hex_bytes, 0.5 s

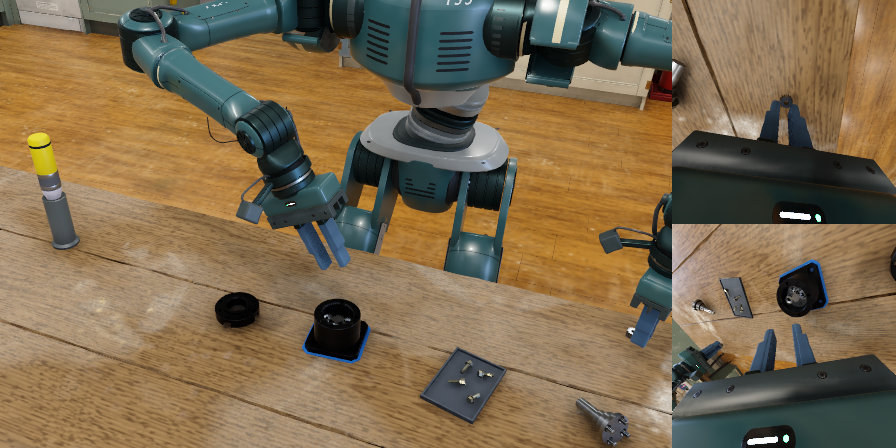R 1 544 744, 44 88 -16, -78 46 41, 23. L 449 632 688, -4 100 2, 66 2 75, 13. Base. Camera 676, 1 55 84, 100 -1 0

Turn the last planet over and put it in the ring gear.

74781B6D8C4A74499BC95A636FD70A851A6943AED4800800800
